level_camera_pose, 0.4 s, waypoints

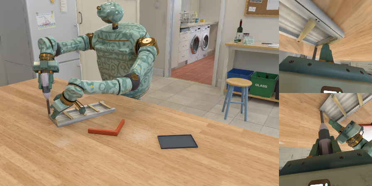R -441 358 1090, 4 85 -52, 100 0 8, 33. L -399 488 1046, -62 74 25, -38 0 -93, 0. Base. Camera 1286, 0 33 94, 100 -1 0
R390589523504585448600500508033 L400622512438574525462500407000 B500500500

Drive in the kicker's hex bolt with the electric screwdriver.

R390591522504585448600500507023
